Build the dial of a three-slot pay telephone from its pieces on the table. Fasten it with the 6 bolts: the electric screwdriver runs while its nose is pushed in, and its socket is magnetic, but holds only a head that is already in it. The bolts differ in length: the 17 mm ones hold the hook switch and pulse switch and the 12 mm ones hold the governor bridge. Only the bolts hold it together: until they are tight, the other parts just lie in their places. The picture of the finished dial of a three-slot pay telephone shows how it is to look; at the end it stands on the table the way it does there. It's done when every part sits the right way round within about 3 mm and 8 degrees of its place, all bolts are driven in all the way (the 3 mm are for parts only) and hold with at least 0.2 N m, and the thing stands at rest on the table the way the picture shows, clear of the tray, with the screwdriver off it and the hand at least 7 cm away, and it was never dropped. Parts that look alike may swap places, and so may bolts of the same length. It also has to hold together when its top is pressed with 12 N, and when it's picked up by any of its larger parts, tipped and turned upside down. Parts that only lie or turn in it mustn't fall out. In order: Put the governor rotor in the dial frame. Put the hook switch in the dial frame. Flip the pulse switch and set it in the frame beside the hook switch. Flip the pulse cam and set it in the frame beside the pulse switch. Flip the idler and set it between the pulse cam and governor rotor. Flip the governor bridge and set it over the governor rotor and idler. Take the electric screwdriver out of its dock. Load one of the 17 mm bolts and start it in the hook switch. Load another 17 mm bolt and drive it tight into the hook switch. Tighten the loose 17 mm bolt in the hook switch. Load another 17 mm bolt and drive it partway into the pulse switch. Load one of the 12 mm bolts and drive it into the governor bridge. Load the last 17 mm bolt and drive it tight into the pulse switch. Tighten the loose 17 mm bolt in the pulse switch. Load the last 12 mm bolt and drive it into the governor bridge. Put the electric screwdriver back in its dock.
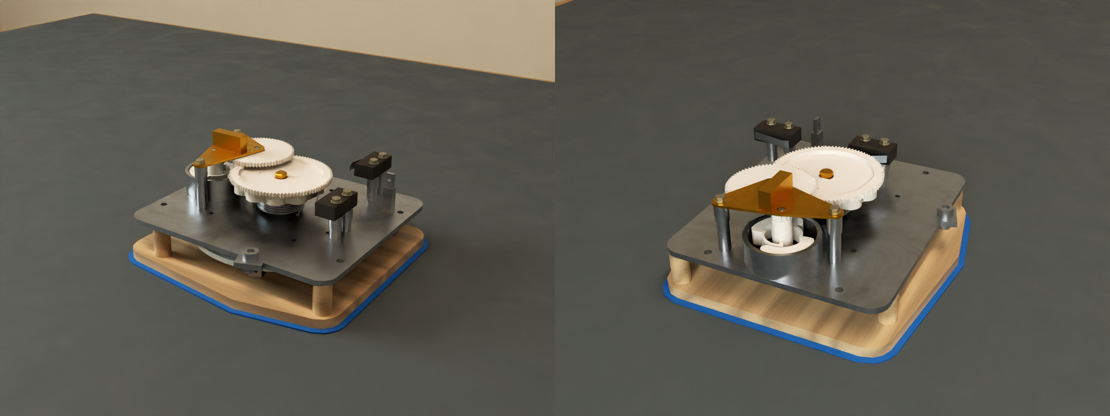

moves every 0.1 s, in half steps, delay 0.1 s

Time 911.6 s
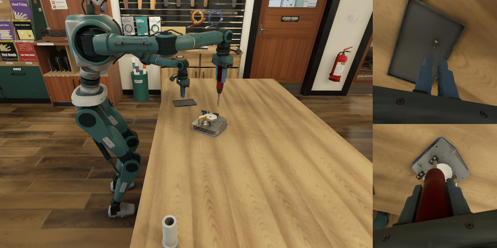C530 R542590515500600500552500414035e477539477 L493643587500600499459500591010e429586627

L494516494500512500500
L491526491500520500500
L491530491500522500500
L493526492500518500500
L496520494500510500500
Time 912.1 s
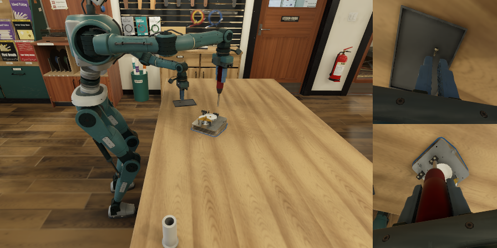C530 R542590515500600500552500414035e477539477 L491648585500600500470500596010e428588627

L498516496
L500512500
hold
L500504500
hold
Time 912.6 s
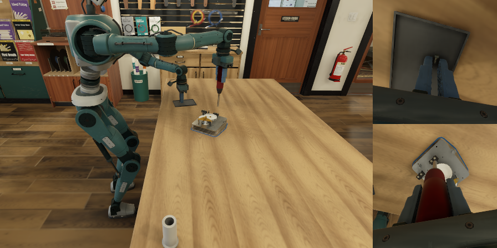C530 R542590515500600500552500414035e477539477 L490652585500600500475500597010e427589626

L498502500500500498490
hold
L500502500500500500500
hold
hold
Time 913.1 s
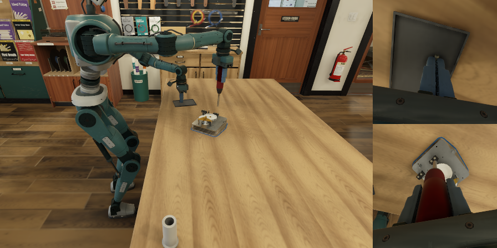C530 R542590515500600500552500414035e477539477 L490652585500600500475500597002e427589626

hold
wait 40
R500494500 L500500500
R496490500502500500500 L500496500
R488480501504498502500 L500488500
R474470502510496501500 L498478500e505488510
